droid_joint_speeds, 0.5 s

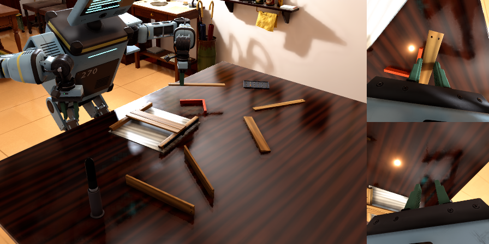R joints -19 110 61 117 105 -92 -91, 430 -362 212, 0 -1 -100, -71 -71 0, 33. L joints 110 79 -80 131 -90 87 -82, 379 332 109, 1 -8 -100, -72 69 -7, 28. Torso joints 353. Base. Camera 1613 -1016 920, -58 64 -50, 74 67 0

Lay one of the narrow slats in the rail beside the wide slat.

[0.03, 0.00, 0.02, 0.00, 0.02, -0.03, 0.00, 0.70, 0.24, -0.58, -0.16, 0.08, 0.01, -0.04, 0.14, 0.79, -0.013, 0.000, 0.000, 0.000]
